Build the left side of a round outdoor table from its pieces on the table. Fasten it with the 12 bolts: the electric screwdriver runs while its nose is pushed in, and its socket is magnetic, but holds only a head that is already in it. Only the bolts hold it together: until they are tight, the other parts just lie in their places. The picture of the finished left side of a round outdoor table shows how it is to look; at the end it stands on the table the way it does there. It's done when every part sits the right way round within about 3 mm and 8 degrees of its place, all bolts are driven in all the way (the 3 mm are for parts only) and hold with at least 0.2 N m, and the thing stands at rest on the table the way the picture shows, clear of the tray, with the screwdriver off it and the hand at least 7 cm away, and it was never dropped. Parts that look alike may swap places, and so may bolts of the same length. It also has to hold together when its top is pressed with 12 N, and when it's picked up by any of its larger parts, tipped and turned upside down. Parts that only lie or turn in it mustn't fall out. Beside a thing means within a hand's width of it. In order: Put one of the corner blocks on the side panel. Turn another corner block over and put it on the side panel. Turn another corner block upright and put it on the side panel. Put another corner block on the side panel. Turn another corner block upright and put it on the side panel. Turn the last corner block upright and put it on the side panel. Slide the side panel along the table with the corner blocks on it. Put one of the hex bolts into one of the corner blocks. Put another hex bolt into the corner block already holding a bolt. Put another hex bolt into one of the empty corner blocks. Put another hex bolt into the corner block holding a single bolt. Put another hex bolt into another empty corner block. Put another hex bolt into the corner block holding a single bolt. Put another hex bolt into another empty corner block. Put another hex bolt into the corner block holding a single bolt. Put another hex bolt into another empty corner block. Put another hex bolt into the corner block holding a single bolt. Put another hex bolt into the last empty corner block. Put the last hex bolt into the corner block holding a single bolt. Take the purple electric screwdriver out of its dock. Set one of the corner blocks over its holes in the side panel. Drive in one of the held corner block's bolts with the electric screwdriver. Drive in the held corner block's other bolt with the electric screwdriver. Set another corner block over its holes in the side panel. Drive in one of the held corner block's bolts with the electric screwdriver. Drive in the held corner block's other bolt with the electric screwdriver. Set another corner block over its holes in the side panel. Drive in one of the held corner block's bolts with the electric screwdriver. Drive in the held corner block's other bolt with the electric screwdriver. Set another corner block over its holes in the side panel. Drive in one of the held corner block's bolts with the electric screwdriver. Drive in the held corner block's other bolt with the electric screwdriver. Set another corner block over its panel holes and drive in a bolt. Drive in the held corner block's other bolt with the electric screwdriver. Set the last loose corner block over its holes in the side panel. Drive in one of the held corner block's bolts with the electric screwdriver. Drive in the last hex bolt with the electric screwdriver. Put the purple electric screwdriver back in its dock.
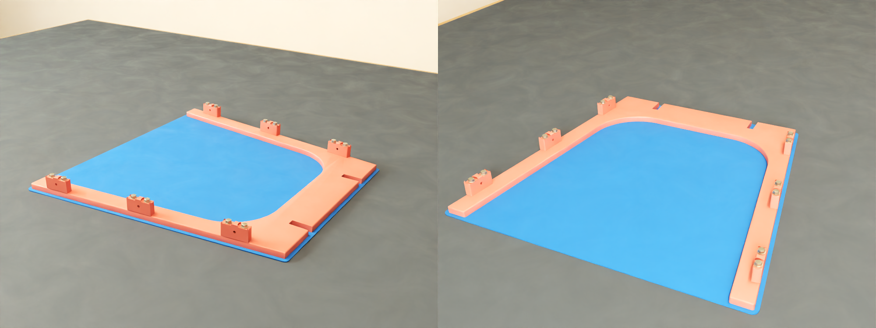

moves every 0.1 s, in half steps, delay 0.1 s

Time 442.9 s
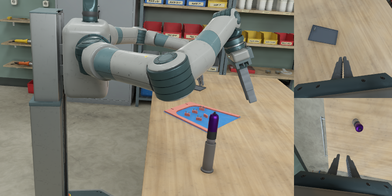C518 R587579499542591492506506600027e513546439 L592637732533591523592474470006e488567741

L481492348441488519500
L479490347440486521500
L479492347442486524500
L479490347442486524500
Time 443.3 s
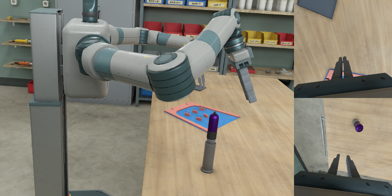C518 R587579499542590492506506600027e513546439 L589636706523597494596476485006e493567739

L479488347443486526500
L476486349445486527500
L478486351447488529500e537530469
L478490358449490528500
